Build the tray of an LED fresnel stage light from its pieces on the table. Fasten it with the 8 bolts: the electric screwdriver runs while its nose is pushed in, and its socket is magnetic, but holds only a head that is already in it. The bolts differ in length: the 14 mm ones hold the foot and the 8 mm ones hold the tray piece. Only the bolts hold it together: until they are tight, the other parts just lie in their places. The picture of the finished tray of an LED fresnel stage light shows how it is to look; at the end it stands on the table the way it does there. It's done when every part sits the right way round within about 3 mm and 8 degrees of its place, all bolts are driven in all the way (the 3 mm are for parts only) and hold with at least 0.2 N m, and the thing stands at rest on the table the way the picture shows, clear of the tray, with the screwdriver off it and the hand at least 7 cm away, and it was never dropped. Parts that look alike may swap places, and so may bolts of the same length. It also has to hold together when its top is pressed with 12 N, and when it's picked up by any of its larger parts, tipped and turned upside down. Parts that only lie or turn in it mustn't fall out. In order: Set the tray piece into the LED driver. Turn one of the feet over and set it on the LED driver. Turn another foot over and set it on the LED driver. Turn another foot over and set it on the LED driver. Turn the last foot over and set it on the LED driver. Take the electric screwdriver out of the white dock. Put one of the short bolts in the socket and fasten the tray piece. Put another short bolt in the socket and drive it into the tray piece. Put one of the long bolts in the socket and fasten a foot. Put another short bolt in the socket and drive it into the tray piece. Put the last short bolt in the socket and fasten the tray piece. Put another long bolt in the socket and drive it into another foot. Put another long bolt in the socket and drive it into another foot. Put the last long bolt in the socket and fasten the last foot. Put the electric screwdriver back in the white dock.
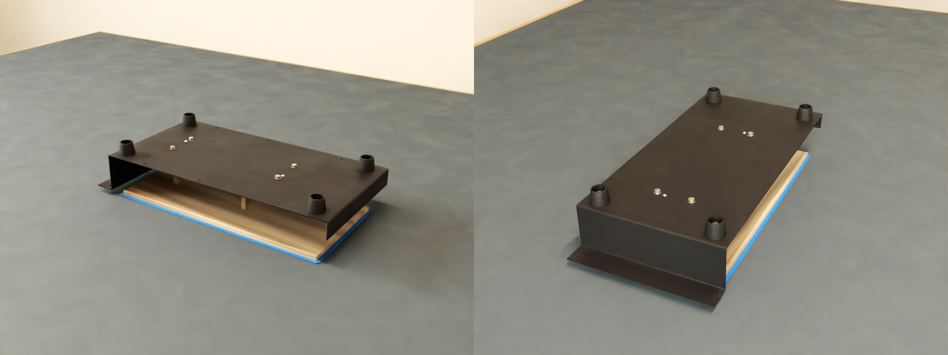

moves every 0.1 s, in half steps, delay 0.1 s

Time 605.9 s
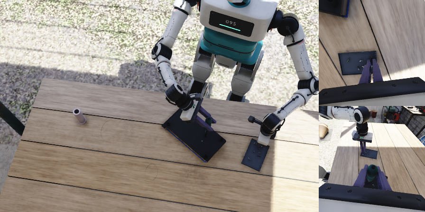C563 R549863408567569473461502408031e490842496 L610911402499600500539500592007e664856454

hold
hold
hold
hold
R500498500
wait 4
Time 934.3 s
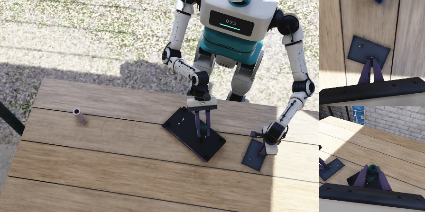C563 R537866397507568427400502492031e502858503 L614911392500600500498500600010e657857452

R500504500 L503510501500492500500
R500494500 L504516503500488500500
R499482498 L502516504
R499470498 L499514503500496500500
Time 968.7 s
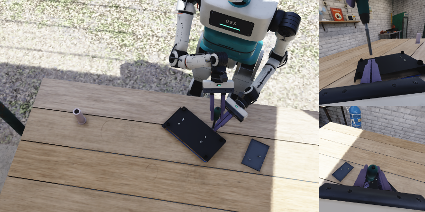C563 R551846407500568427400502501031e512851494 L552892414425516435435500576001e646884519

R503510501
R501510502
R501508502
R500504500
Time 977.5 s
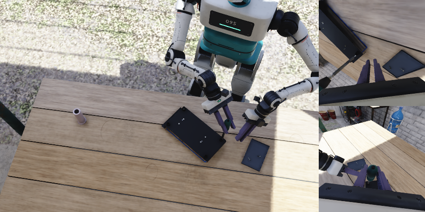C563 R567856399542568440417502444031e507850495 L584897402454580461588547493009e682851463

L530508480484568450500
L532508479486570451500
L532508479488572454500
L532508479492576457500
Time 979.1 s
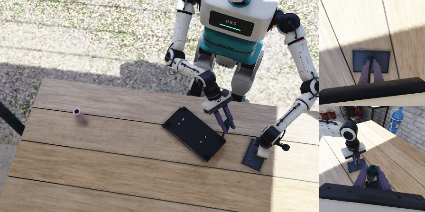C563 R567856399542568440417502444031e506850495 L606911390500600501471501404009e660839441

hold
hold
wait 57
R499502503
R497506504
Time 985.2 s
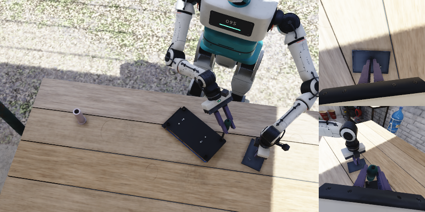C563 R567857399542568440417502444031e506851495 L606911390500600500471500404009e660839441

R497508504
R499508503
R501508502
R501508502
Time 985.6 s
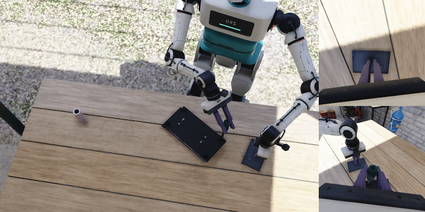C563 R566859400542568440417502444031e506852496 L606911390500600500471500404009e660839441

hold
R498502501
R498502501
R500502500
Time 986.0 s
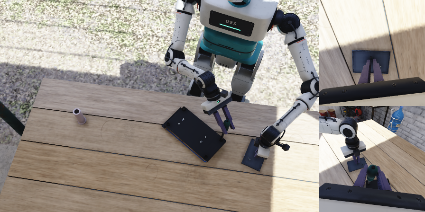C563 R566860400542568440417502444031e506852496 L606911390500600500471500404009e660839441

R502502499
R502504499
R500504500
R500500500
hold
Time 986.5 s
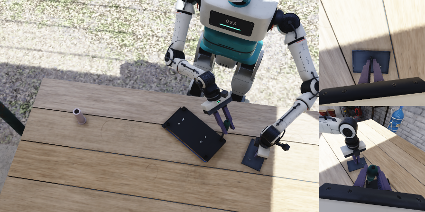C563 R566860400542568440417502444031e506852496 L606911390500600500471500404009e660839441

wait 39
R500498500
R500496500
hold
R502496499
R503498501
R501500502
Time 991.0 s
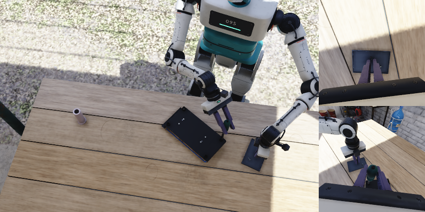C563 R566859400542568440417502444031e506852496 L606911390500600500471500404009e660839441

hold
R500502500
R500502500
R500502500
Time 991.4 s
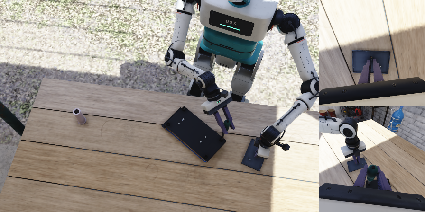C563 R567860400542568440417502444031e506852496 L606911390500600500471500404009e660839441

R500502500
hold
R500502500
hold
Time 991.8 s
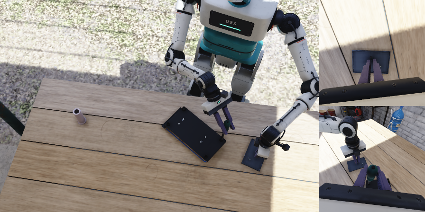C563 R567861400542568440417502444031e506853497 L606911390500600500471500404009e660839441

R498502501
hold
R500500500
R500500500
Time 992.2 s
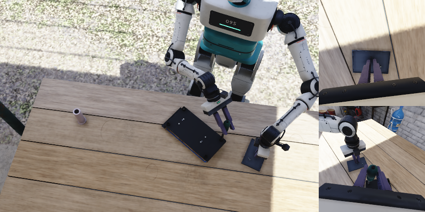C563 R566861400542568440417502444031e506853497 L606911390500600500471500404009e660839441

R500502500
hold
R500502500
hold
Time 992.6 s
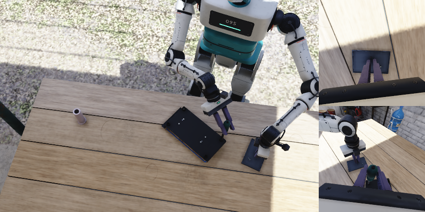C563 R566862399542568440417502444031e506853497 L606911390500600500471500404009e660839441

R501502502
hold
R500504500
R497506499
R500500500500500500500
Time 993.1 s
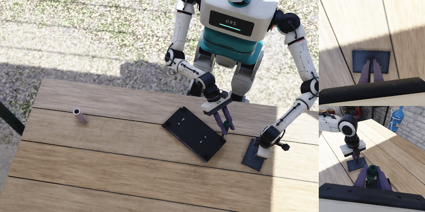C563 R567862400542568440417502444031e506853497 L606911390500600500471500404009e660839441

hold
hold
hold
hold
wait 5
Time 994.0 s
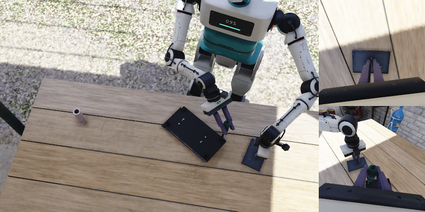C563 R567862400542568440417502444031e506853497 L606911390500600500471500404009e660839441

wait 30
R500504500
R500508500
R500512500
R499514498
R499514498
R500516500
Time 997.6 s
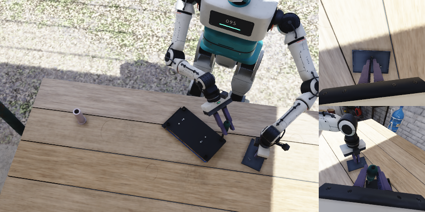C563 R567863400542568440417502444031e506854497 L606911390500600500471500404009e660839441

hold
hold
hold
R499514498
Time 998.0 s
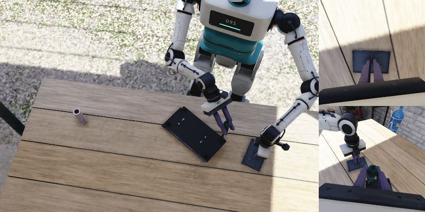C563 R567863400542568440417501444031e506854498 L606911390500600500471500404009e660839441

hold
hold
hold
R499514498
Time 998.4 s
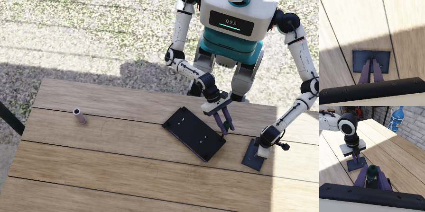C563 R567863400542568440417502444031e506854498 L606911390500600500471500404009e660839441

hold
hold
R500514500
hold
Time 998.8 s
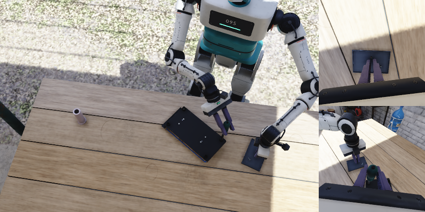C563 R567863400542568440417502444031e506854498 L606911390500600500471500404009e660839441

hold
R499514498
hold
R499514498
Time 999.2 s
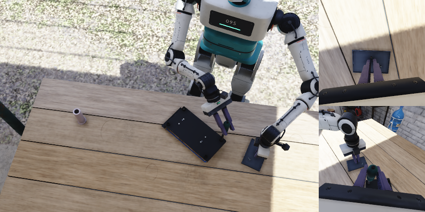C563 R567863400542568440417502444031e506854498 L606911390500600500471500404009e660839441

hold
hold
R500514500
hold
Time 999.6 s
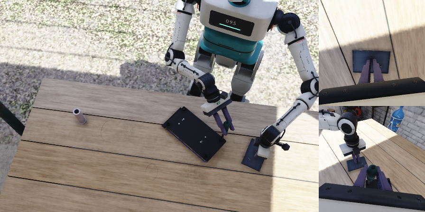C563 R567863400542568440417502444031e506854498 L606911390500600500471500404009e660839441

hold
R499514498
R499516498
hold
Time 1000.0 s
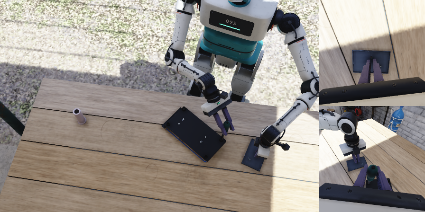C563 R567864400542568440417502444031e506854498 L606911390500600500471500404009e660839441

hold
hold
hold
hold
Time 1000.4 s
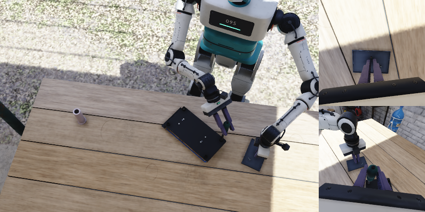C563 R567864400542568440417502444031e506854498 L606911390500600500471500404009e660839441

hold
hold
hold
hold
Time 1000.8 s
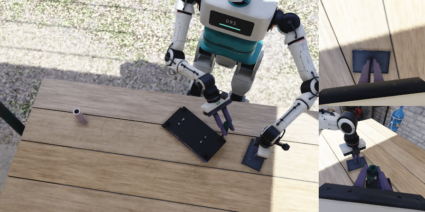C563 R567864400542568440417502444031e506854498 L606911390500600500471500404009e660839441

R499514498
hold
R500514500
R500514500
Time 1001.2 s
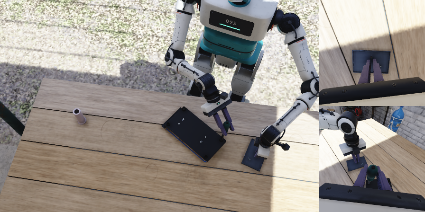C563 R567864400542568440417502444031e506854498 L606911390500600500471500404009e660839441

hold
hold
hold
hold
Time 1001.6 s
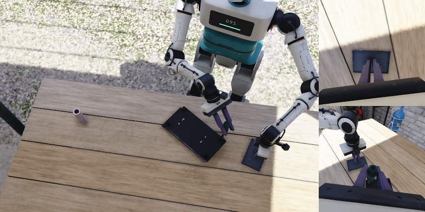C563 R567864400542568440417502444031e506855498 L606911390500600500471500404009e660839441

hold
hold
hold
hold
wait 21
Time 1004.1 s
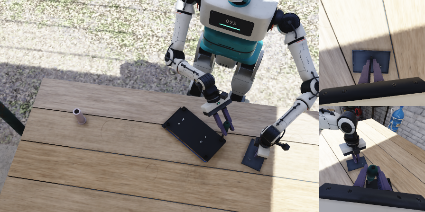C563 R567864400542568440417501444031e506855498 L606911390500600500471500404009e660839441

hold
hold
hold
hold
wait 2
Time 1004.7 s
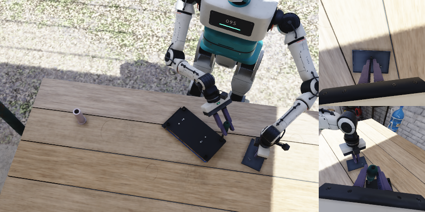C563 R567864400542568440417501444031e506855498 L606911390500600500471500404009e660839441

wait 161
R499510498 L501504497500498500500
R497500499 L503512496500496500500
R499490498 L503518496500494500500
R499478498 L501518497
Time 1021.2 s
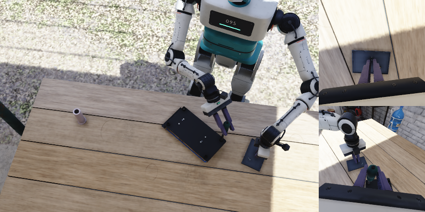C563 R567863400542568440417502444031e506854498 L606912390500600500472500404009e660839441

R500466500 L500512500
R500460500 L501508502
R500472500 L503508501
L500506500
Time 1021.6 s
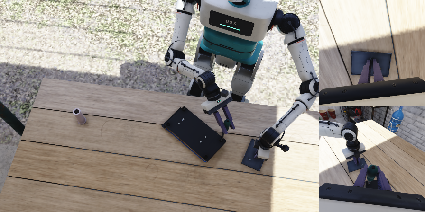C563 R566858399542568440417502444031e506851496 L606915389500600500474500403009e659840442

L500504500
hold
L500504500500500500490
hold
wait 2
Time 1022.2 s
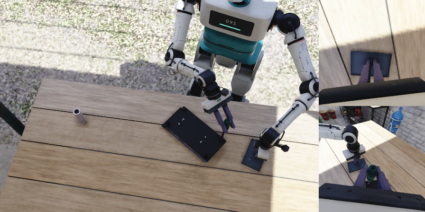C563 R566856399542568440417502444031e506851495 L606915389500600500474500403009e659840442

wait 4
R500498500
hold
hold
hold
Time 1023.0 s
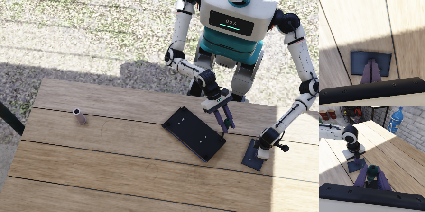C563 R566856400542568440417502444031e506851495 L606915389500600500474500403001e659841442

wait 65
L501502502
R499494503502494499500 L497482504
R496488506503488501500 L492458511499502503500
R494486510501486502500 L480450528488524511500
R493486513501484502500 L469460549477550521500
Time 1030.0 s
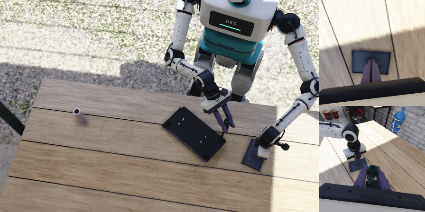C563 R566855400545569443421502439031e505849494 L605909391498600498471497404001e664839443

R492482515500482500500 L461470564468562525500
R490478516500478500500 L455476570463566525500
R488478517503476501500 L453480571457568522500
R488476517503476501500 L450480565453566517500
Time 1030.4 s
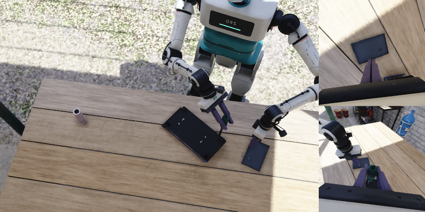C563 R565852403552569450429502430031e502847494 L598904403479596480439471426001e678837450

R489476519500474500500 L447480556448562513500
R486478521499474498500 L442482545445558510500
R484480522500476500500 L437484536439556508500
R486478521500476500500 L436484528436552506500
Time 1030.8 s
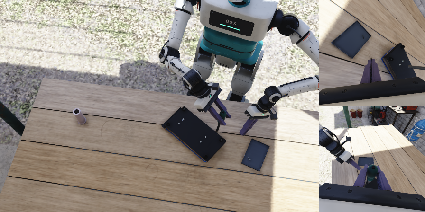C563 R562847408561569461444502417031e499842492 L587900415457581460419446478001e688835458

R489482519499476498500 L433482518434548502500
R488490515499480498500 L429482511430542499500
R487494513499482498500 L427482501427538497500
R489494514499482498500 L424482496424532496500
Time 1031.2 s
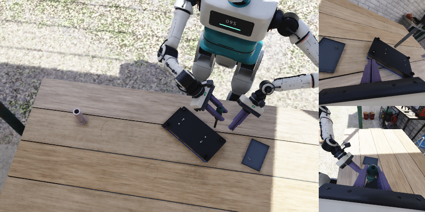C563 R559843412568569473461502408031e497839491 L570897419436553444423452542001e685847463

R492502511499488498500 L425482493428526494500
R495510507 L428482491432520494500
R496516504 L442484491444512495500
R497516504 L457488490458508497500
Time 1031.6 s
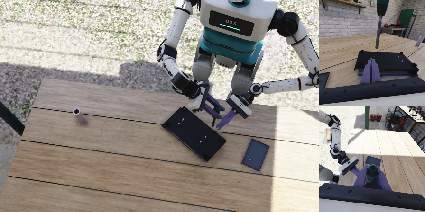C563 R557844414570568477467502405031e496839492 L556894417427527437432483571001e677858466

R499510503 L477492494477504498500
L492496497
R500500500 L499498498497500499500
hold
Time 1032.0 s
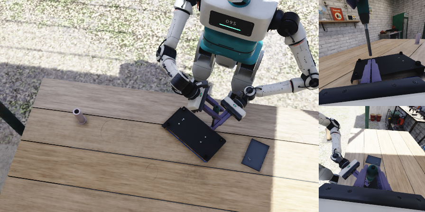C563 R557846415570568477467502406031e496841493 L550892416425515435434499575001e672863468

L500500500
R500498500
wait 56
R500500500
R496504497
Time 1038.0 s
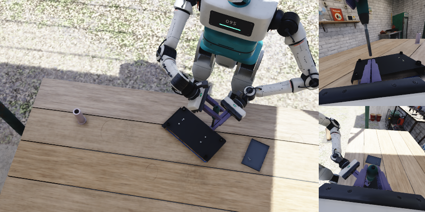C563 R557846415570568477467502406031e496841493 L550892416425515435434500575001e672863468

R496510496
R496510497
R498510501
R498508501 L500498500
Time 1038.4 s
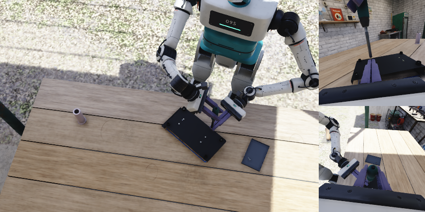C563 R556849414570568477467502406031e496841493 L550892416425515435434500575001e672863468

hold
hold
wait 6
R500502500501504502500
R498502496501516502500
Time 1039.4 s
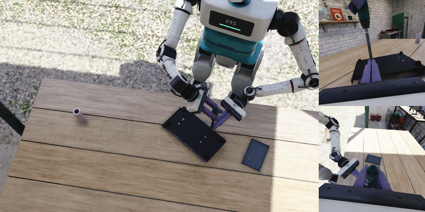C563 R556849414570567477467502406031e496842493 L550892416425515435434500575001e672863467

R496502496500530500500
R495502494500536500500
R495502494501536502500
R495502494501536502500
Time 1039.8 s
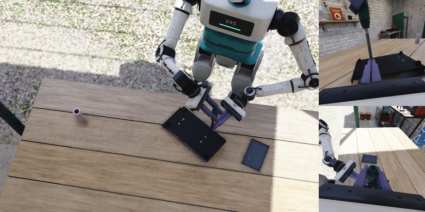C563 R556849413565567464450502414031e495846497 L550892416425516435434500575001e672863467

R495502494500536500500
R493500495501536502500
R493500495501536502500
R493500495501536502500
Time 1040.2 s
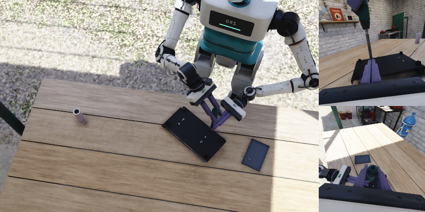C563 R554850411550568446425503434031e495851500 L550892416425516435434500576001e672863467

R494502496501536502500
R494502496500536500500
R492500497500536500500
R492500497501534502500
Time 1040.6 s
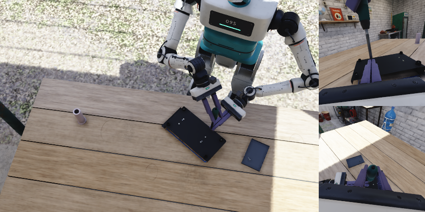C563 R552850409534568434410503457031e498854500 L550892416425516435434500575001e672863467

R492502497501536502500
R492502497500536500500
R491500500500536500500
R491500500501536502500
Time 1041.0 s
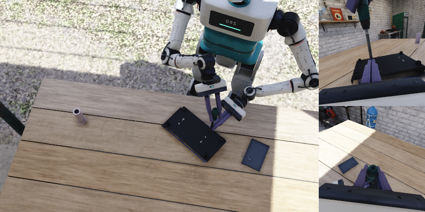C563 R551850409517568428402503479031e502854499 L550892416426516435434500575001e672863467

R493500499501532502500
R496502500500520500500
hold
hold
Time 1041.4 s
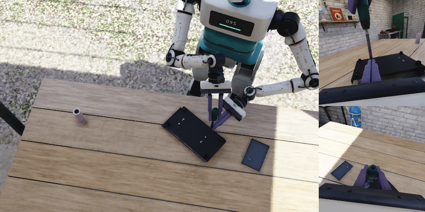C563 R549850409501568427400503502031e508853497 L550892416426516435434500575001e672863467

R500500500
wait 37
L500500500500500500514
L500500500500500500511
hold
